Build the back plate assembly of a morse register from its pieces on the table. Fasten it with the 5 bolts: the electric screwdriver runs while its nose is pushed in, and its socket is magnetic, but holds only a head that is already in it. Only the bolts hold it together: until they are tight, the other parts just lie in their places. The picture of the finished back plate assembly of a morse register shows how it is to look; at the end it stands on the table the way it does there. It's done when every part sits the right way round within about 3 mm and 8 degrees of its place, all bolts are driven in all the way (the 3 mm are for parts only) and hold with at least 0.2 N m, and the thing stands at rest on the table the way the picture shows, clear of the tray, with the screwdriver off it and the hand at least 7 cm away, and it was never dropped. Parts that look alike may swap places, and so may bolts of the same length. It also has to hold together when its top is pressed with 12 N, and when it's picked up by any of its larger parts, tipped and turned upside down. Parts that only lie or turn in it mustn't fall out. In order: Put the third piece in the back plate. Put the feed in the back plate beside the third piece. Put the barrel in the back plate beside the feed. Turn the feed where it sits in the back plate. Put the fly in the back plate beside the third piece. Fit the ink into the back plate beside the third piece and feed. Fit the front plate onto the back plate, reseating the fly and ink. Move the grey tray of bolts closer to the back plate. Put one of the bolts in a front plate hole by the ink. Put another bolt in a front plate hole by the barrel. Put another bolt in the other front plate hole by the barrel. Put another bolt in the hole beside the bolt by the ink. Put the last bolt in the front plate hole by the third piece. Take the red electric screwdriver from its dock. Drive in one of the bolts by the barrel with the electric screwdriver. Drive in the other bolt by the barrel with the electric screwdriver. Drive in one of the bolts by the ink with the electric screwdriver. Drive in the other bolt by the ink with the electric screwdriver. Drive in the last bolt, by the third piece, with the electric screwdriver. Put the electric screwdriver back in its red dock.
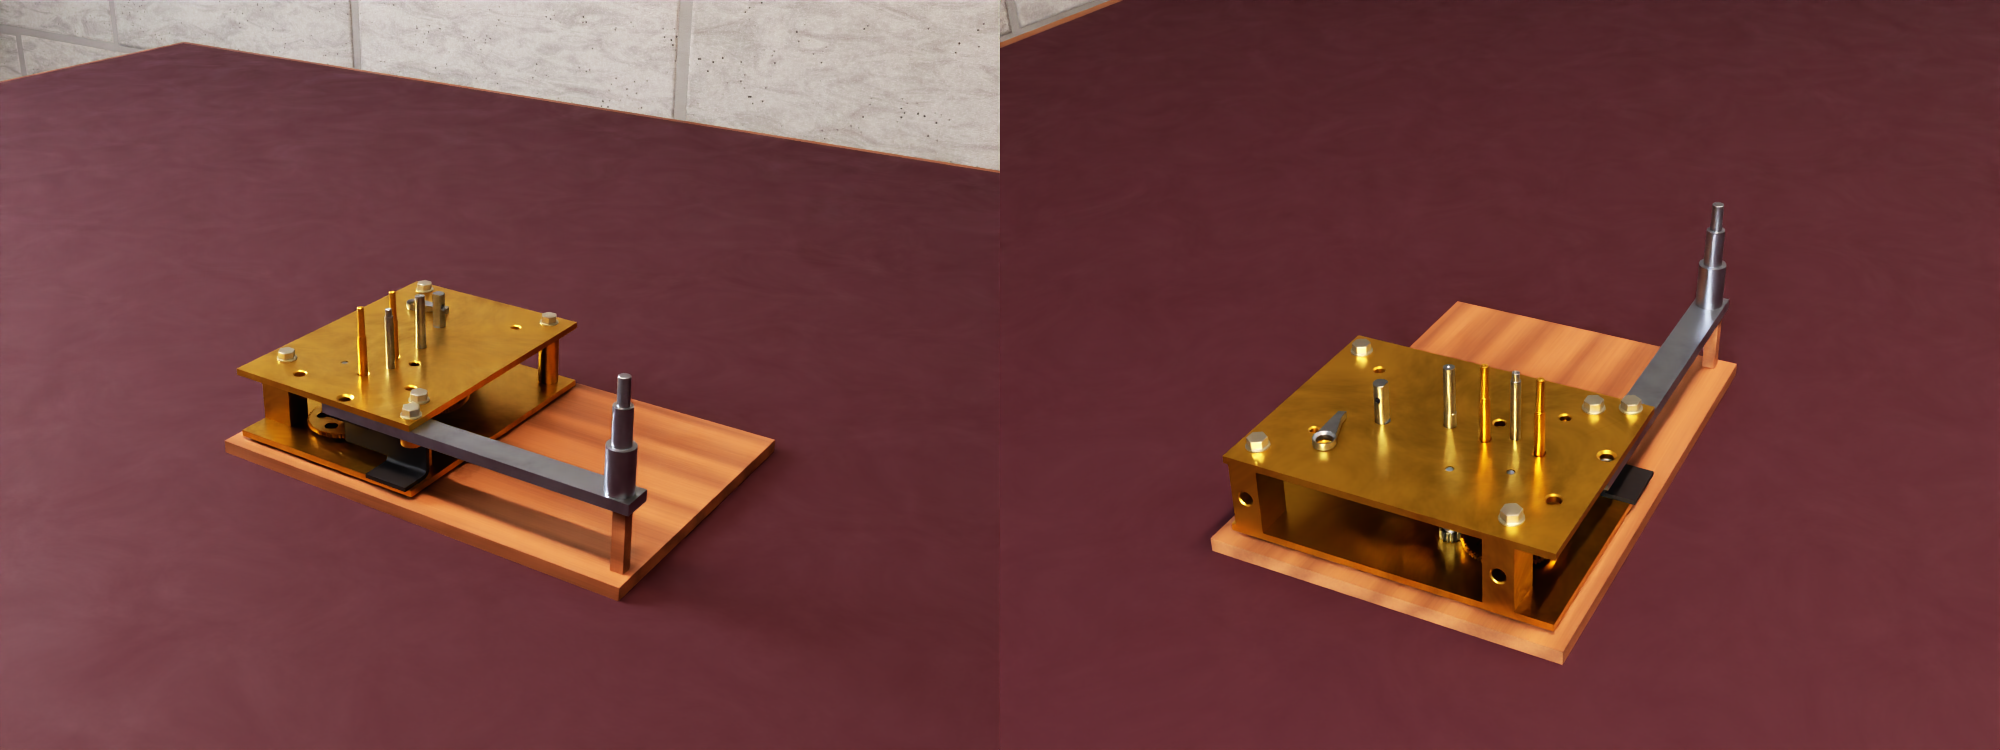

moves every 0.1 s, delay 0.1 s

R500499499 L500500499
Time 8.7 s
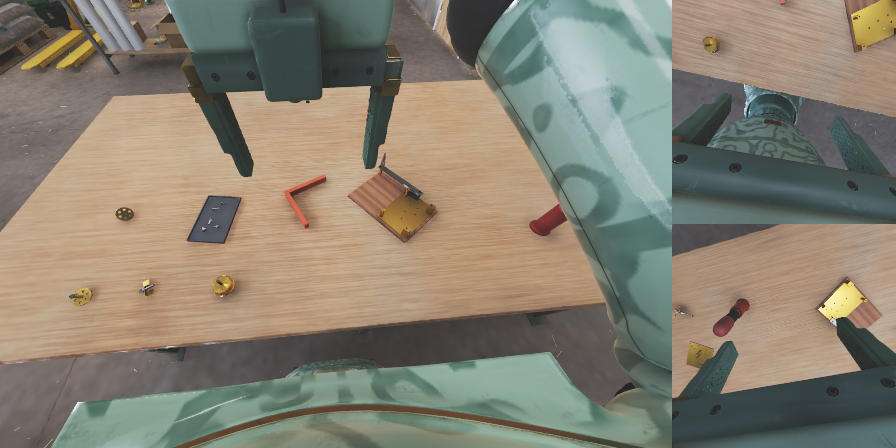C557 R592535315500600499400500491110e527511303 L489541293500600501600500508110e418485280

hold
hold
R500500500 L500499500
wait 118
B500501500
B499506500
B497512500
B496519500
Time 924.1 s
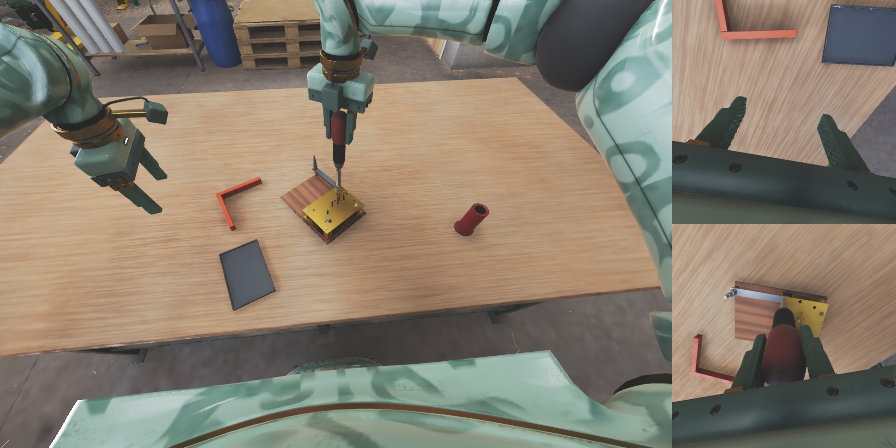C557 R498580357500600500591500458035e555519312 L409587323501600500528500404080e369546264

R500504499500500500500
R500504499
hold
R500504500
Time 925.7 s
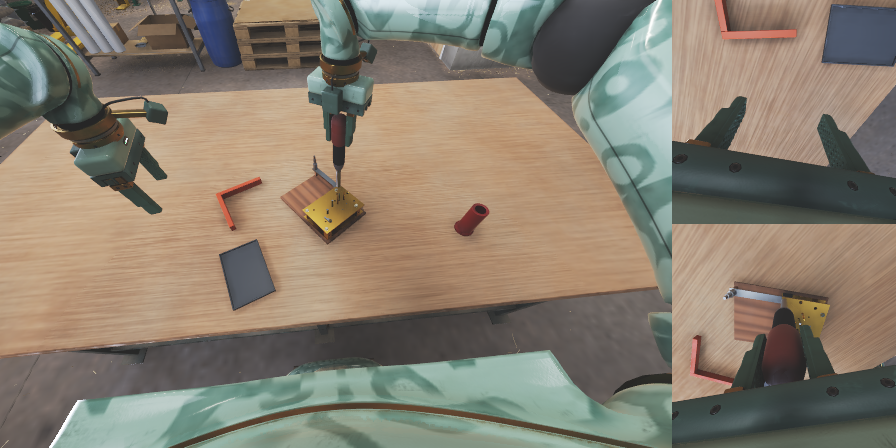C557 R498582357500600500591500458035e554520312 L409587323501600500528500404080e369546264

hold
hold
R501506499
hold
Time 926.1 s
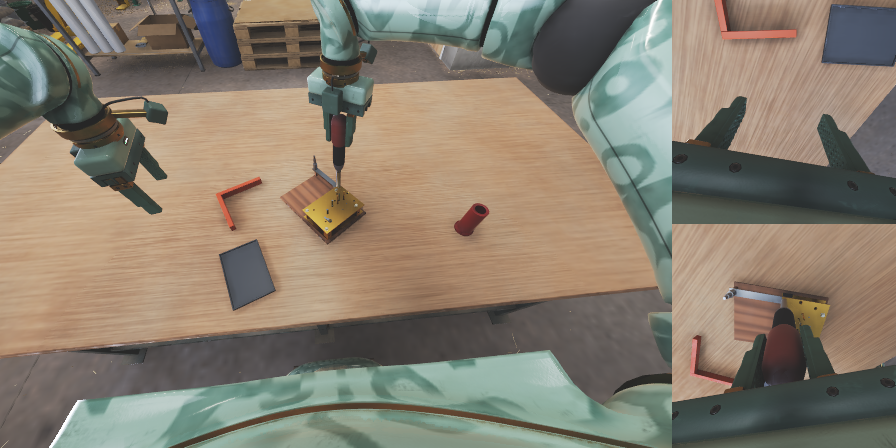C557 R498582357500600500591500458035e555520312 L409587323501600500528500404080e369546264

hold
hold
hold
hold
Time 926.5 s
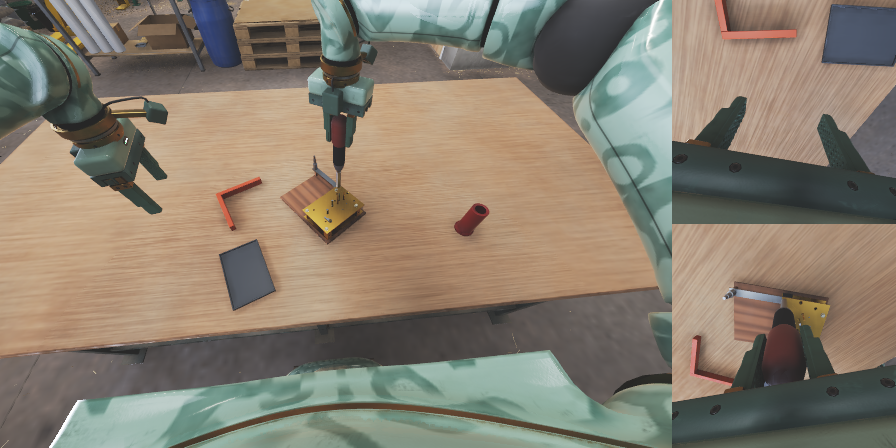C557 R498582357500600500591501458035e555520312 L409587323501600500528500404080e369546264

R500506500
hold
hold
hold
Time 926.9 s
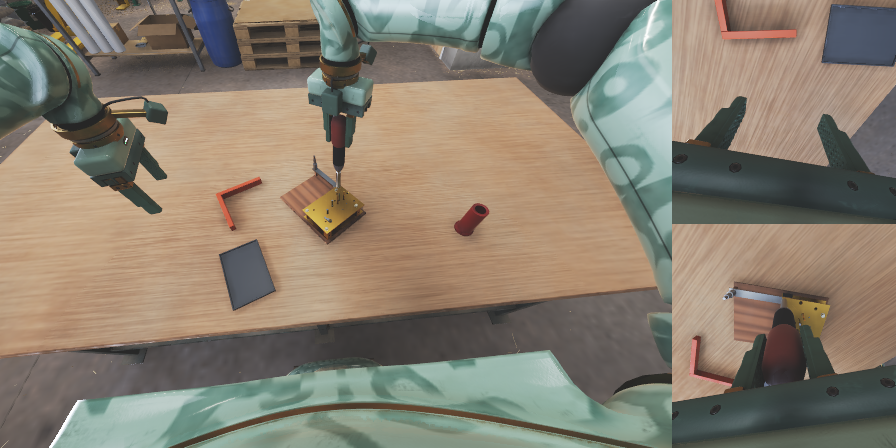C557 R498582357500600500591500458035e554520312 L409587323501600500528500404080e369546264

hold
hold
hold
hold
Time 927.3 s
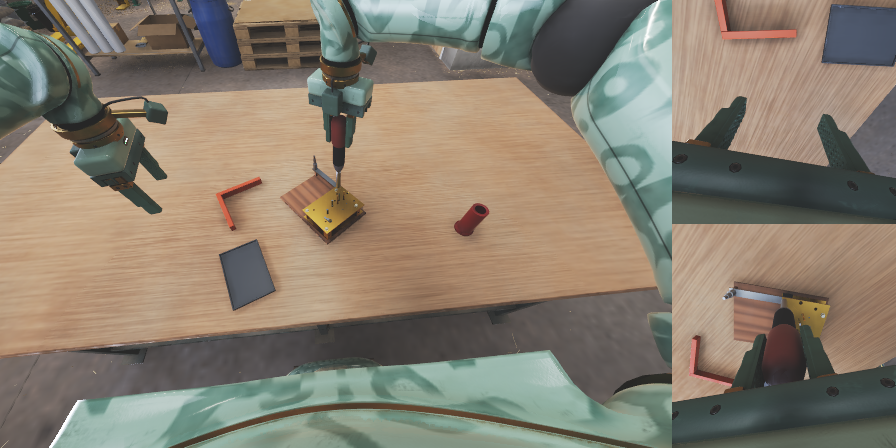C557 R498582357500600500591500458035e555520312 L409587323501600500528500404080e369546264

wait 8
R501504499
R501501499
R501498500
R500495500
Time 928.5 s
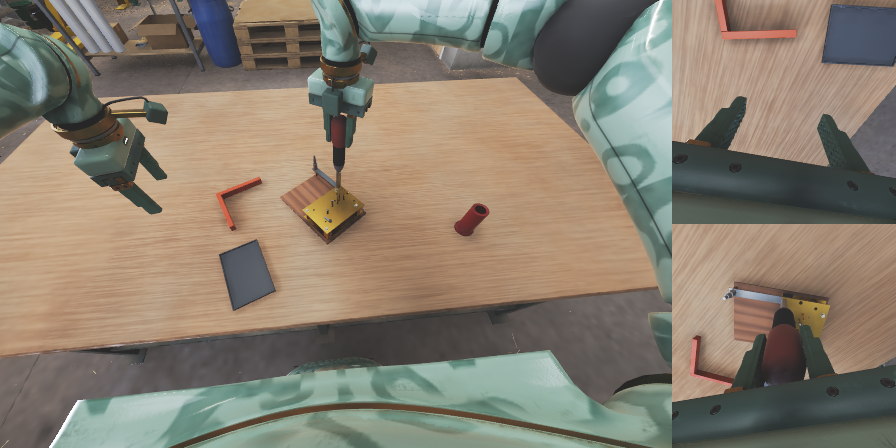C557 R498582357500600500591501458035e555520312 L409587323501600500528500404080e369546264

R500491499
R502485496
R505481490
R509483482
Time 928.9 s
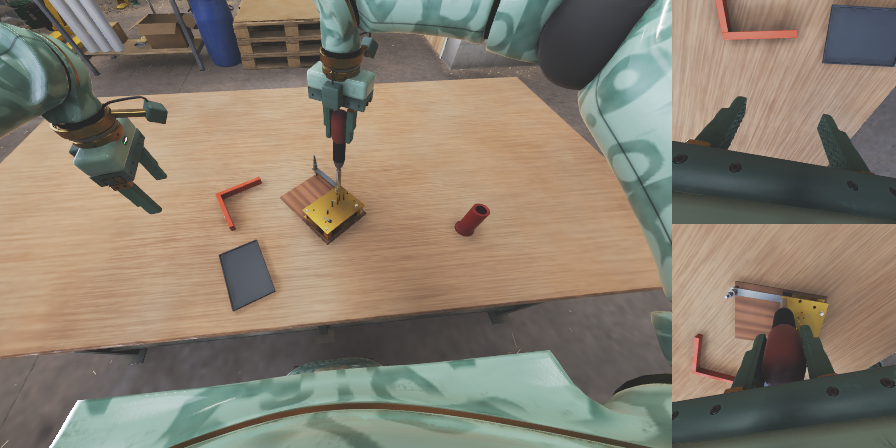C557 R498578356500600500591500458035e555518311 L409587323501600500528500404080e369545264

R514486472
R517490465
R518496464
R515502470
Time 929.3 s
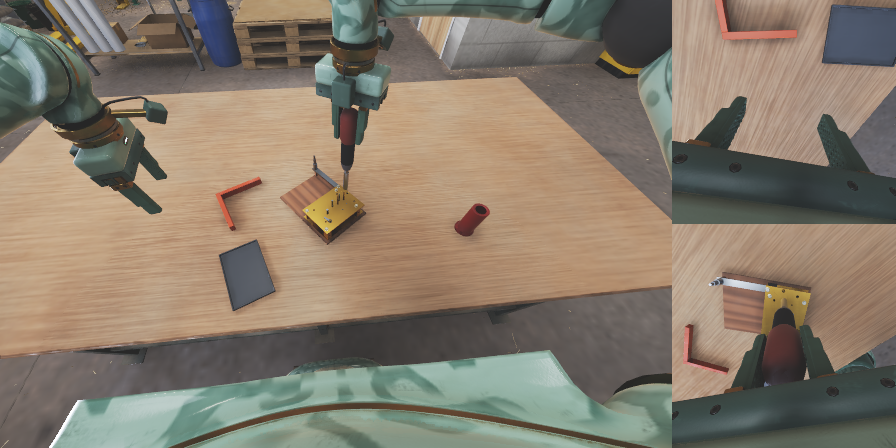C557 R503573346500600501591501458035e566513309 L409587323501600500528500404080e369546264

R509506481
R505507490
R502506496
R501503498
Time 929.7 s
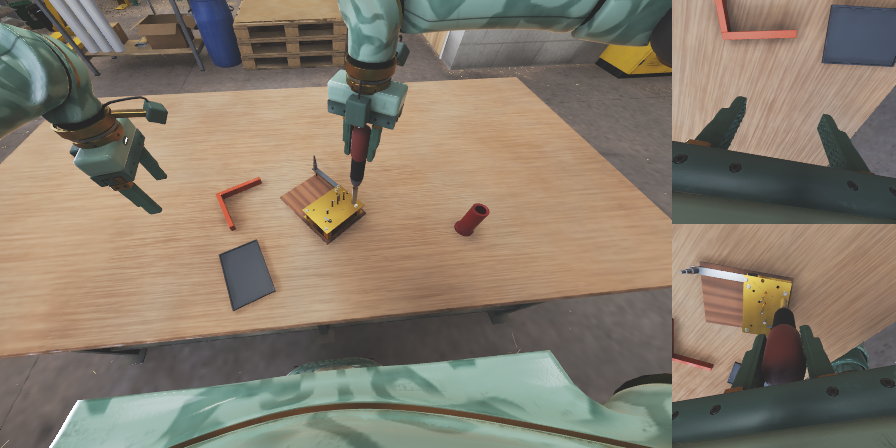C557 R507575337500600500591500458035e574513308 L409587323501600500528500404080e369546264

hold
hold
hold
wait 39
R501499501
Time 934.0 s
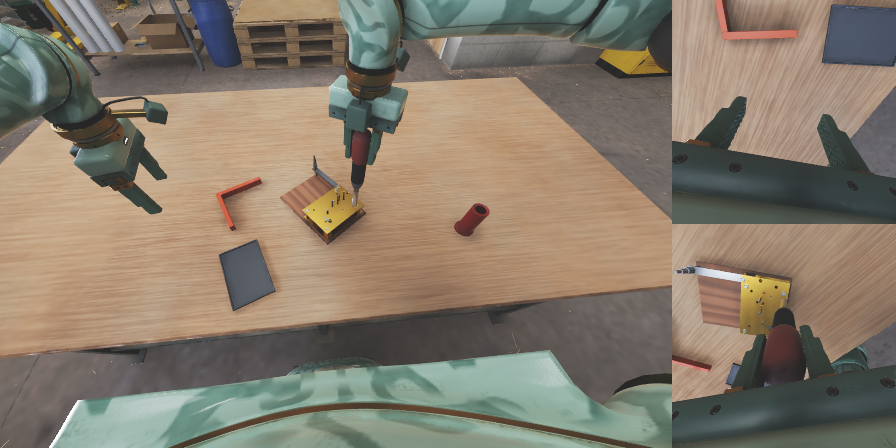C557 R508576336500600500591500458035e574513308 L409587323501600500528500404080e369546264

R502501502
R503502502
R503502502
R502502503
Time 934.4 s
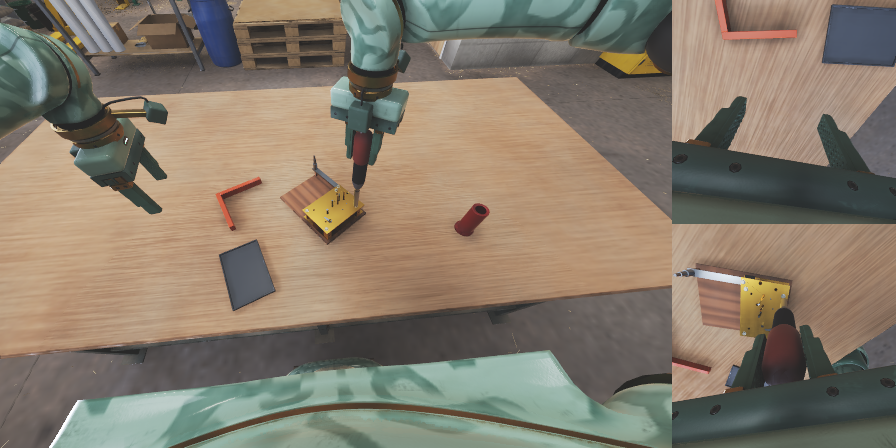C557 R508578337500600500591500458035e574514308 L409587323501600500528500404080e369546264

R502502503
R502501502
hold
R500499499
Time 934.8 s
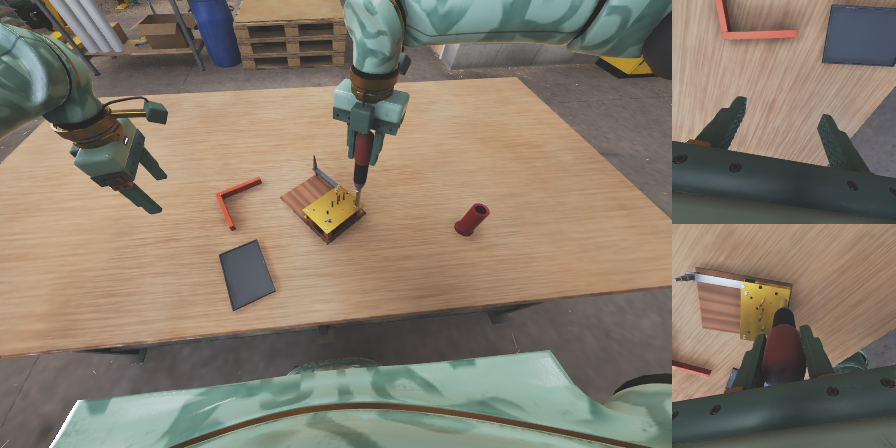C557 R509579339500600500591500458035e575515308 L409587323501600500528500404080e369546264

R500500499
R500501499
R500501499
R500501499
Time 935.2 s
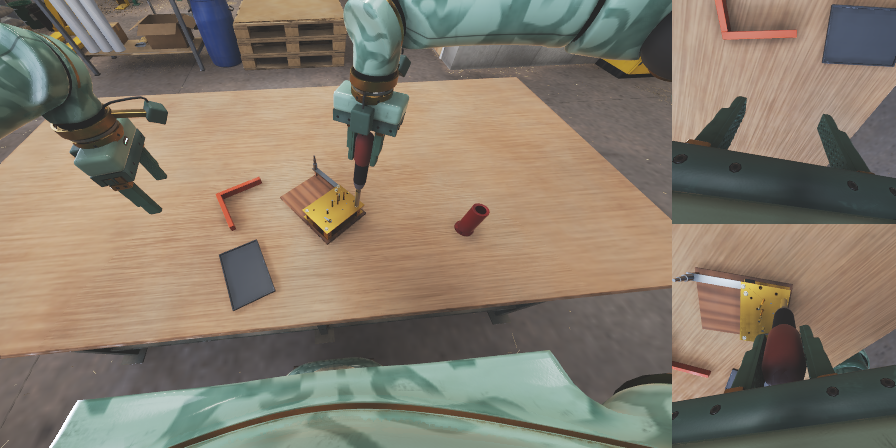C557 R509579339500600500591500458035e575515308 L409587323501600500528500404080e369546264

R500498499
hold
hold
hold
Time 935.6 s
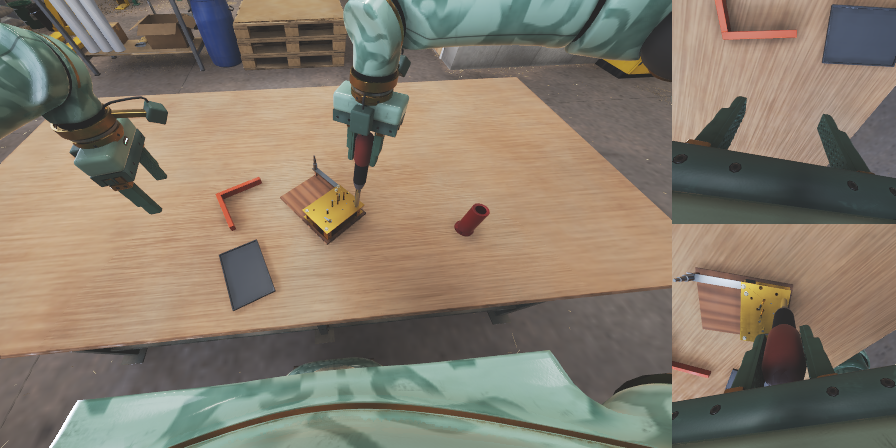C557 R509580339500600500591500458035e575515308 L409587323501600500528500404080e369546264

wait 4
R500500499
R500503500
R500505500
R500506499
R500506499
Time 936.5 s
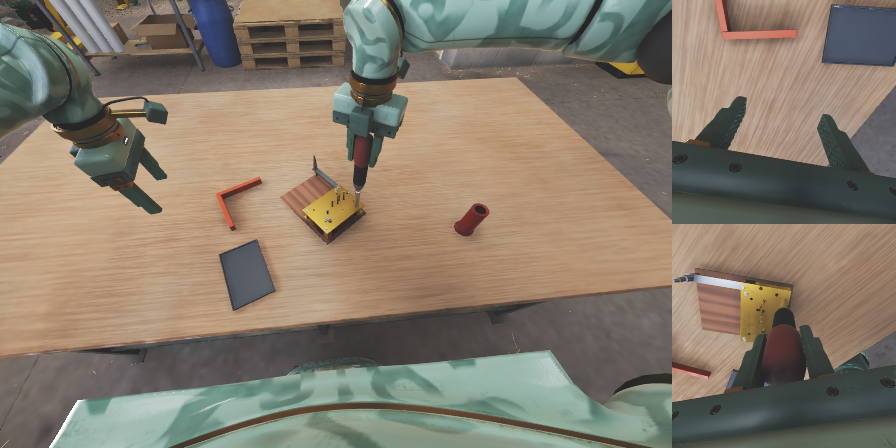C557 R509581339500600500591500458035e575516309 L409587323501600500528500404080e369546264

hold
R500504499
hold
R500505499
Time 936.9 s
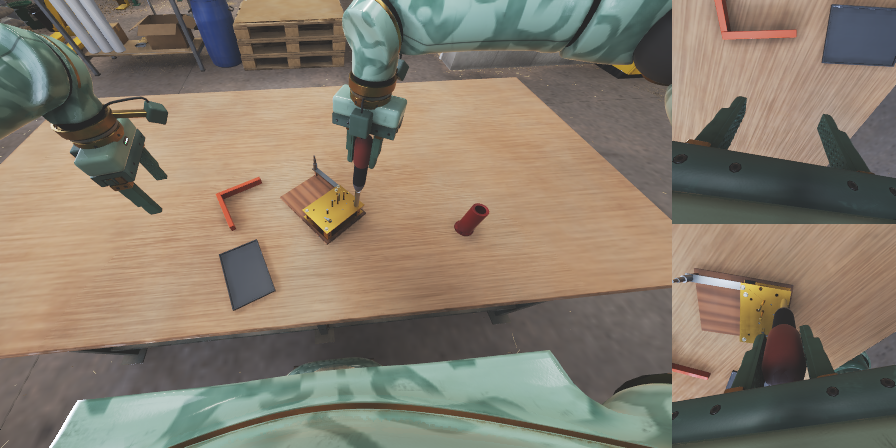C557 R509581339500600501591500458035e574516309 L409587323501600500528500404080e369546264

hold
hold
hold
R500505499
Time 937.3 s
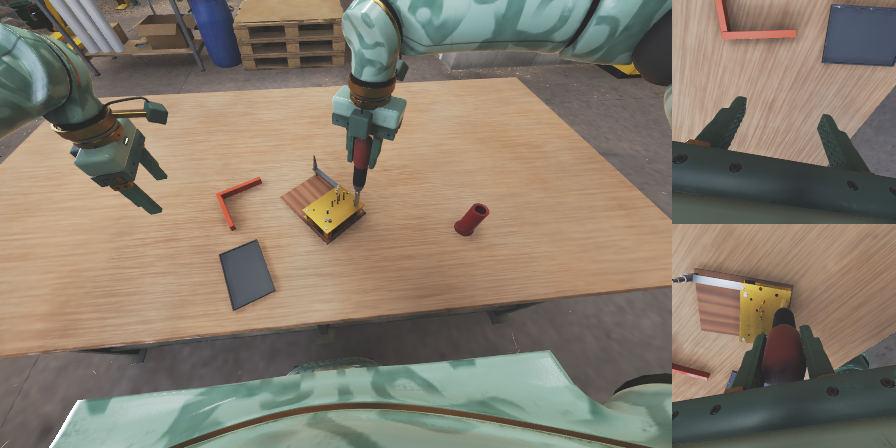C557 R509581339500600500591500458035e574516309 L409587323501600500528500404080e369546264

hold
hold
hold
R501505499
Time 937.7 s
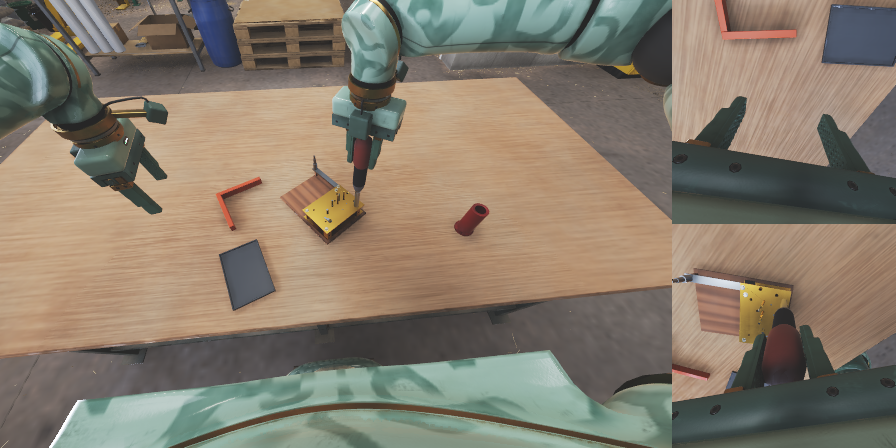C557 R509582339500600501591500458035e574516309 L409587323501600500528500404080e369546264

hold
R500505499
hold
hold
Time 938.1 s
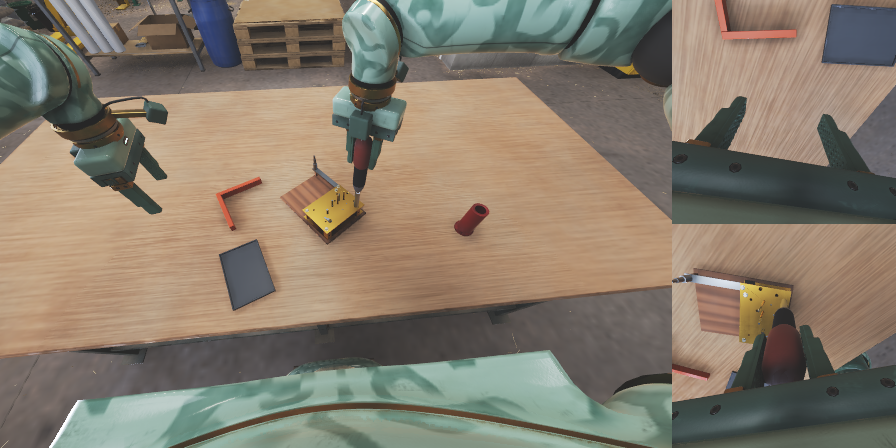C557 R509582339500600501591500458035e575517309 L409587323501600500528500404080e369546264

R500505500
hold
R500505499
hold
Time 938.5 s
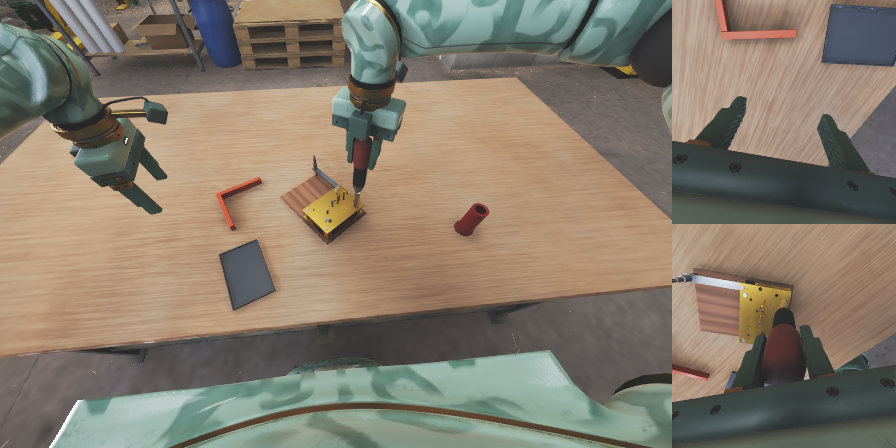C557 R509582339500600500591500458035e574517309 L409587323501600500528500404080e369546264

R501505499
hold
hold
R500505499
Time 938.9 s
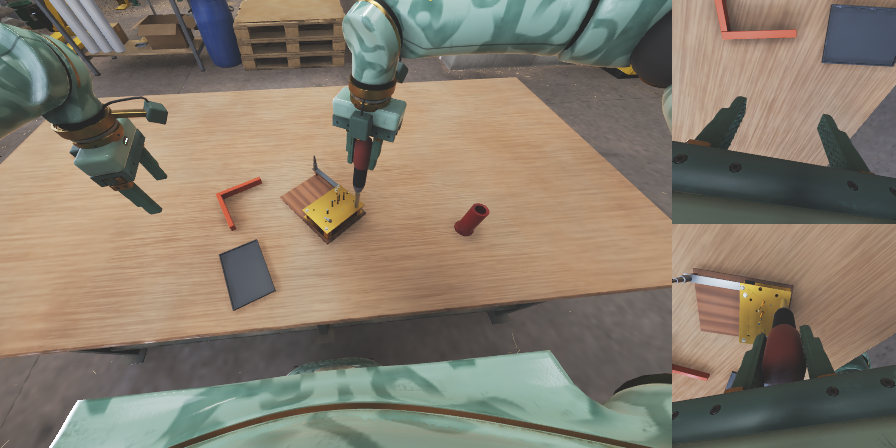C557 R509582339500600501591500458035e575517309 L409587323501600500528500404080e369546264

hold
R500505499
hold
hold
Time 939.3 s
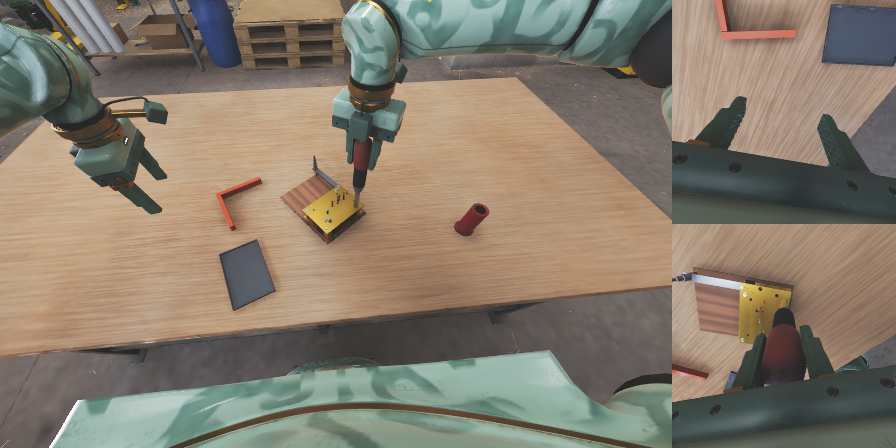C557 R509582339500600501591500459035e574517309 L409587323501600500528500404080e369546264

R500506499
hold
hold
hold
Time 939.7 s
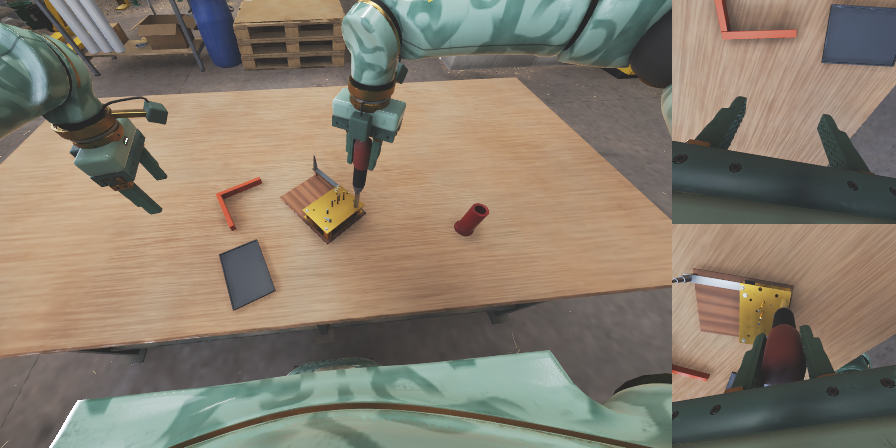C557 R509582339500600501591500458035e574517309 L409587323501600500528500404080e369546264

hold
Re503516503
hold
hold
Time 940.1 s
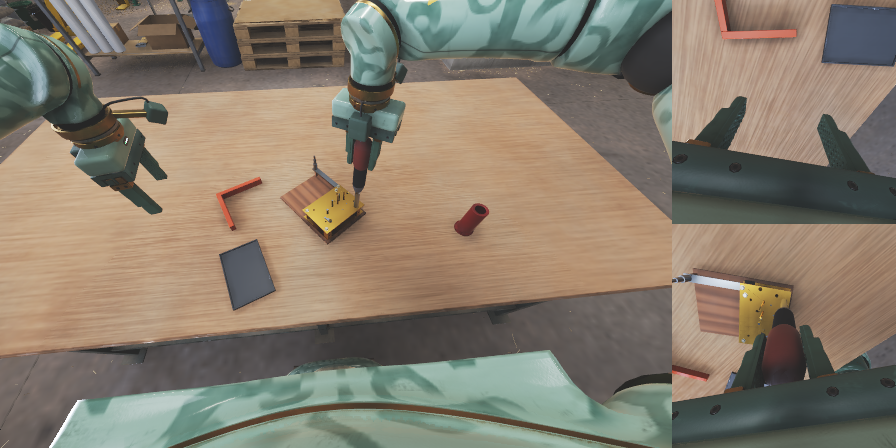C557 R509582339501600501591500458035e575519309 L409587323501600500528500404080e369546264

hold
hold
hold
hold
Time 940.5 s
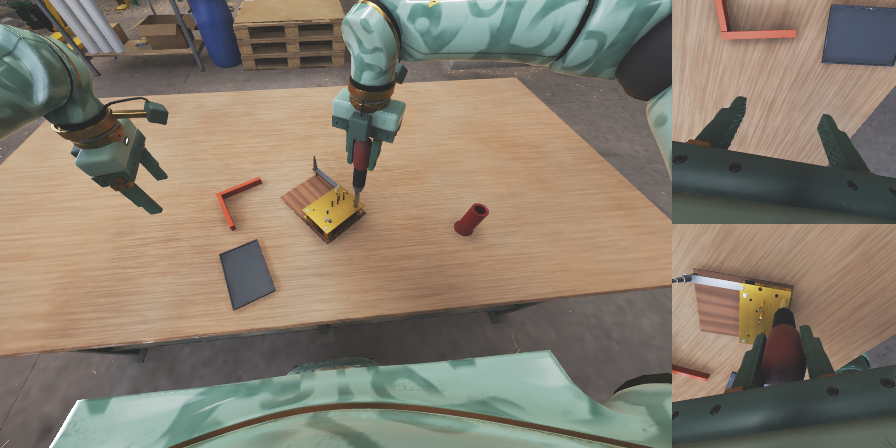C557 R509583339500600501591500458035e575520310 L409587323501600500528500404080e369546264

hold
hold
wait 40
R500504500
R500503500
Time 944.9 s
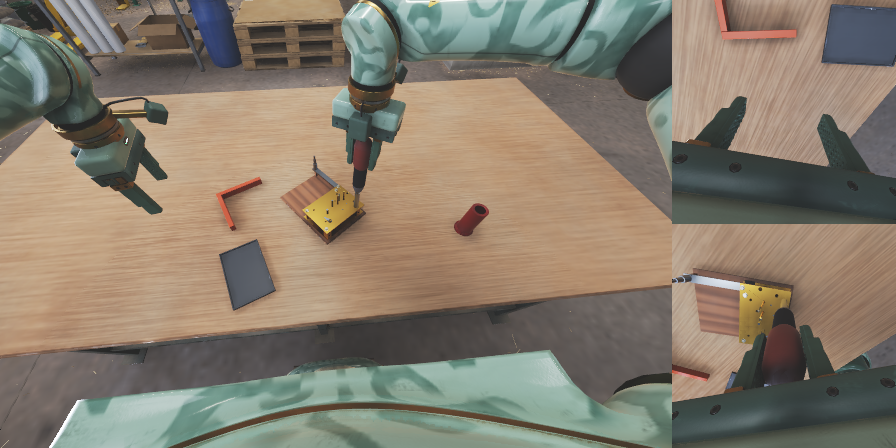C557 R509582339500600501591500458035e575520310 L409587323501600500528500404080e369546264

R500500499
R500496499
R500493499
R501489499
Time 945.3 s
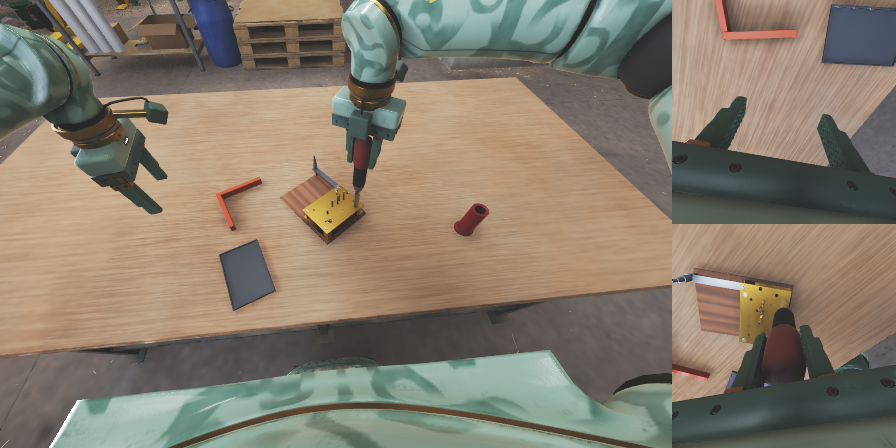C557 R509581339500600500591500458035e575519309 L409587323501600500528500404080e369546264

R504483498
R511482497
R521484496
R531487496
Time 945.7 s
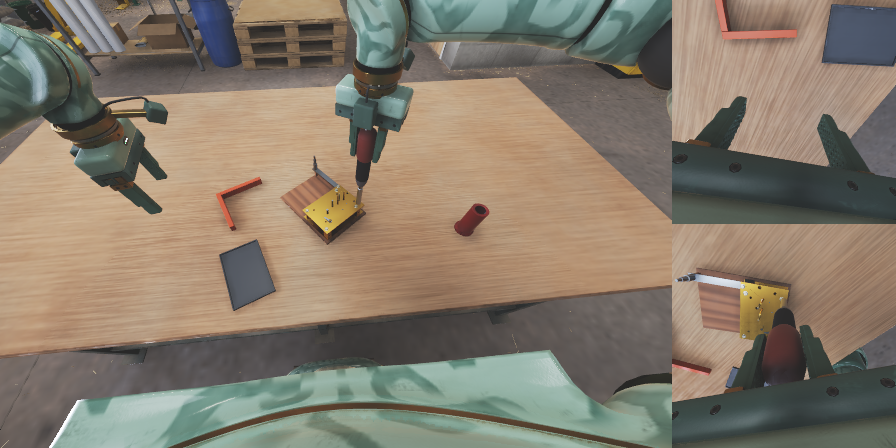C557 R511576339500600500591500458035e577517308 L409587323501600500528500404080e369546264

R542489493
R548491492
R551492491
R551492491
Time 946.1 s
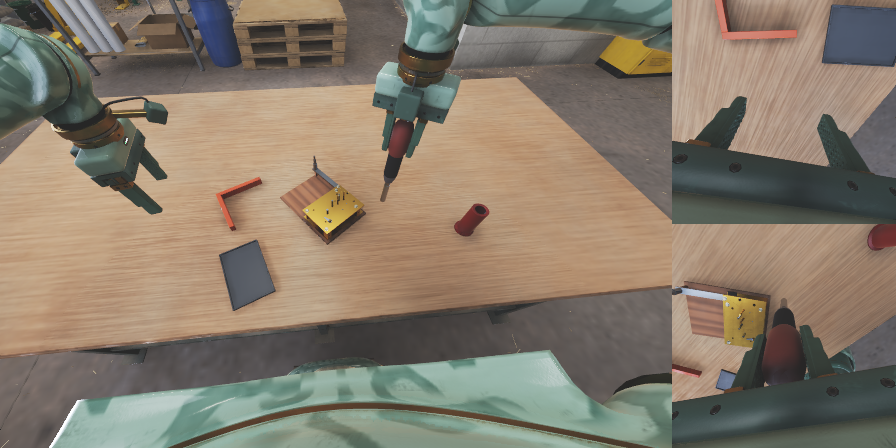C557 R527572336499600500591501458035e592515301 L409587323501600500528500404080e369546264

R551492491
R551492491
R552492492
R552492492
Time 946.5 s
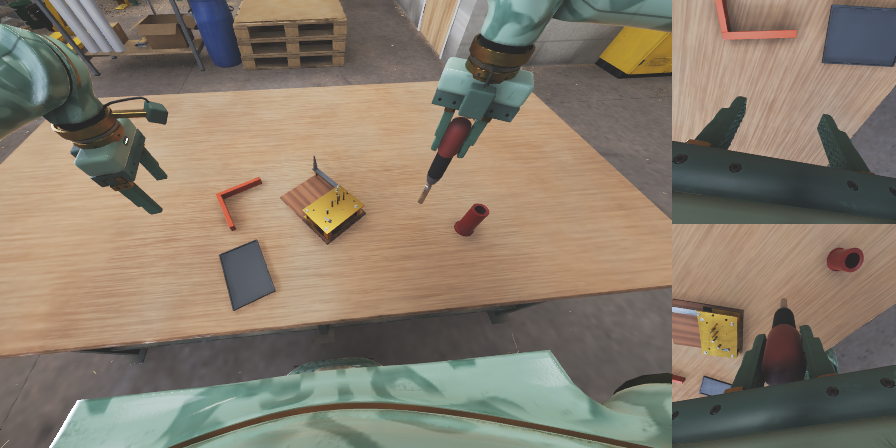C557 R549569333499600500591501458035e608515290 L409587323501600500528500404080e369546264

R550493492
R548493492
R543493492
R535495494
